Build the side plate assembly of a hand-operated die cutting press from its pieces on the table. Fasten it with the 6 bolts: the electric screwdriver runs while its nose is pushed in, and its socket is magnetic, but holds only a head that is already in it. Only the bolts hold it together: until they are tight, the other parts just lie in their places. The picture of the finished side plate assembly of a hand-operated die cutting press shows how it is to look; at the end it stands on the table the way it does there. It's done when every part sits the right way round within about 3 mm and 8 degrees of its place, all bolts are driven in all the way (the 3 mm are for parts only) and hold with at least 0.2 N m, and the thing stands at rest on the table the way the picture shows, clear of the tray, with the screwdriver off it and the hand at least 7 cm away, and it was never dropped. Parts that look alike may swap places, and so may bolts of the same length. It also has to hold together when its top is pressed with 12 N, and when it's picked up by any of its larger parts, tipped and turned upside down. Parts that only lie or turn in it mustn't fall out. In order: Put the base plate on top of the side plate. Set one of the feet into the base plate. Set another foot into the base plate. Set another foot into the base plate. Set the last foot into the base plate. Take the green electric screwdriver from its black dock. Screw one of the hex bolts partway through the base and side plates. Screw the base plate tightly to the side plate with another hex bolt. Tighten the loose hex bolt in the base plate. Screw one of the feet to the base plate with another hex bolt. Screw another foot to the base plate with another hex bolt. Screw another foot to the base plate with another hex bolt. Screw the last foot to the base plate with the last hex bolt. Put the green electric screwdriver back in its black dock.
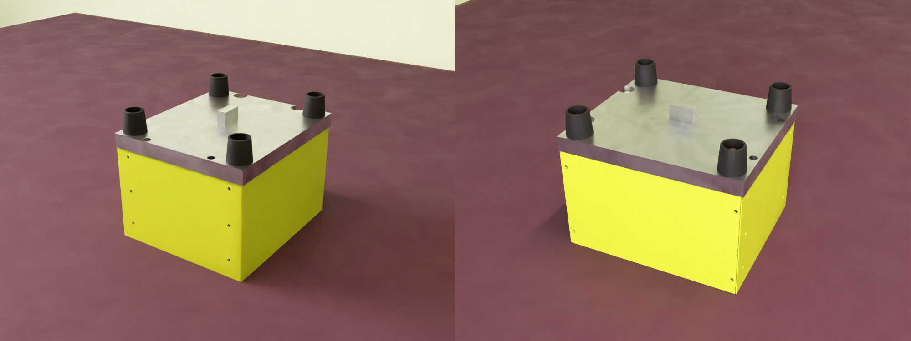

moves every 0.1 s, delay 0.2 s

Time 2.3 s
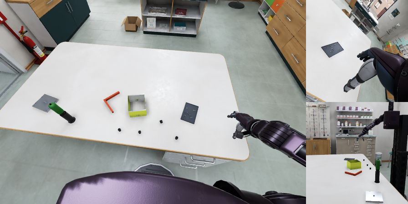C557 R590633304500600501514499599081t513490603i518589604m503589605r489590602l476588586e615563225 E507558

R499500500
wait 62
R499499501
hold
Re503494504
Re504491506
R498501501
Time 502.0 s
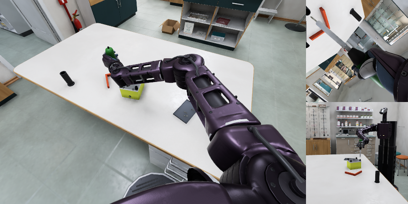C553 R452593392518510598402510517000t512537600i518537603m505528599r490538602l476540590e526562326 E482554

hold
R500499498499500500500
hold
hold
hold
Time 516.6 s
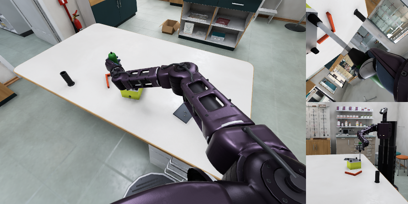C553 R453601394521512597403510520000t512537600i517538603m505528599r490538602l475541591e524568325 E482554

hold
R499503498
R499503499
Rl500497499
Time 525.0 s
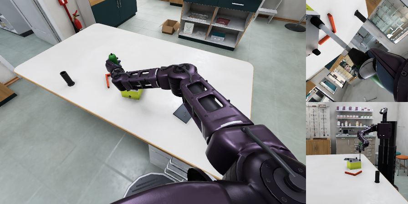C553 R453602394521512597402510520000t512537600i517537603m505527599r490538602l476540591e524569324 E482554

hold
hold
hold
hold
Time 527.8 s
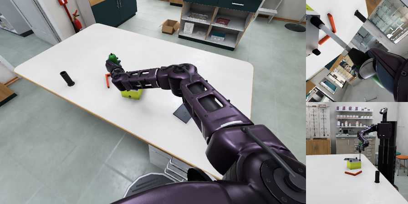C553 R453602394521512597402510520000t512537600i517537603m505527599r490538602l476540591e524569324 E482554

hold
hold
hold
hold
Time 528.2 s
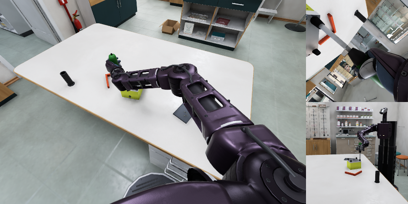C553 R453602394521512597402510520000t512537600i517537603m505527599r490538602l476540591e524569324 E482554

hold
hold
hold
hold
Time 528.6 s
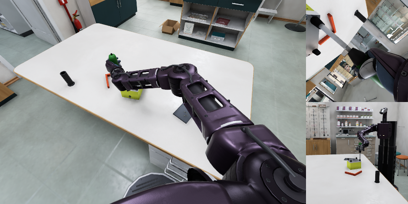C553 R453602394521512597402510520000t512537600i517537603m505527599r490538602l476540591e524569324 E482554

hold
hold
hold
hold
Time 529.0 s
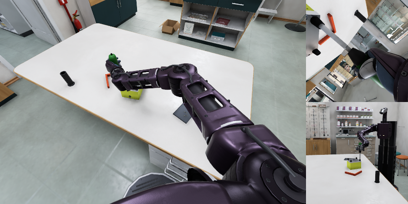C553 R453602394521512597402510520000t512537600i517537603m505527599r490538602l476540591e524569324 E482554

hold
hold
hold
hold
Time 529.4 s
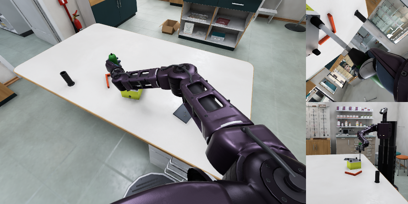C553 R453602394521512597402510520000t512537600i517537603m505527599r490538602l476540591e524569324 E482554

hold
hold
hold
hold
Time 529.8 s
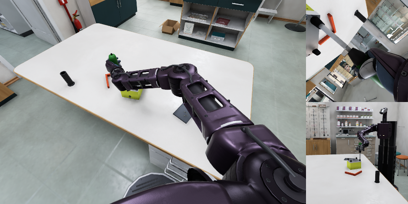C553 R453602394521512597402510520000t512537600i517537603m505527599r490538602l476540591e524569324 E482554

hold
hold
hold
hold
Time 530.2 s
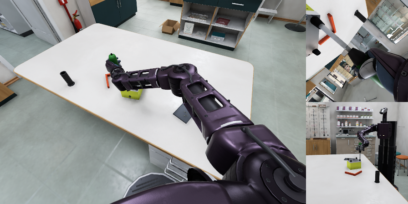C553 R453602394521512597402510520000t512537600i517537603m505527599r490538602l476540591e524569324 E482554

hold
hold
hold
hold
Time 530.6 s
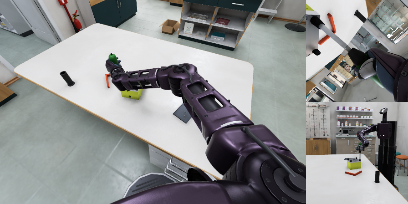C553 R453602394521512597402510520000t512537600i517537603m505527599r490538602l476540591e524569324 E482554

R499501499
R499500499
R499499499
R500497499
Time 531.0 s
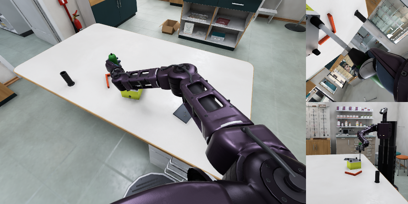C553 R453602394521512597403510520000t512537600i517537603m505527599r490538602l476540591e524569324 E482554

R501495498501499500500
R503492498501497500500
R506489499501495500500
R511486498500492500500
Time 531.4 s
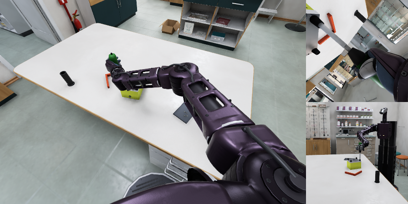C553 R453601393519511597402510518000t512537600i517537603m505527599r490538602l476540591e526568324 E482554

R518488499499488500500e532486505
R523489499499485499500
R527488499498482498500
R529489497497479496500
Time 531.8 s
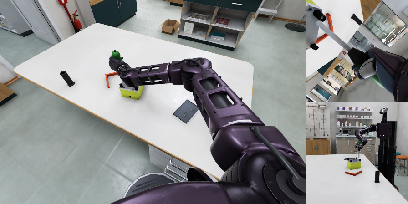C553 R459597394505511599401510503000t512537600i517537603m505527599r490538602l476540591e538564326 E482554

R532488496497478495500
R533490494496478493500
R535491493495479491500
R535493491494480490500
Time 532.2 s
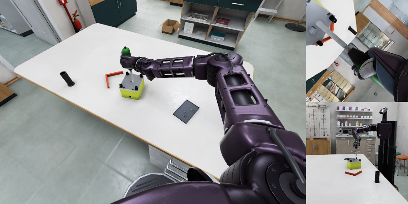C553 R471593392477516596405516474000t512537600i517537603m505527599r490538602l476540591e556558324 E482554

R536494489493480488500
R536496488492481486500
R535499486491483484500
R535502483490484483500e512478493
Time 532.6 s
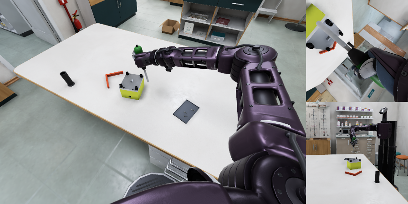C553 R484592388456529585419527448000t512537599i517537603m505527599r490538602l476540591e568550321 E482554

R536506481489486482500
R536511480489488481500
R533515480489489481500l499498499
R529522481489491481500
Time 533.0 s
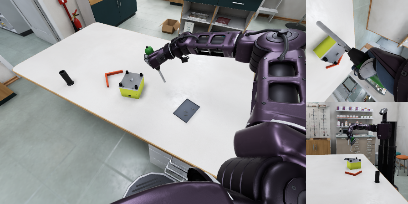C553 R499593380449551570439536430000t512537599i517537603m505527599r490538602l476540591e573540318 E482554

R525527482490493482500
R521532482491494484500e497506503
R518537483492495486500l498498500
R517541484492496487500e496519504
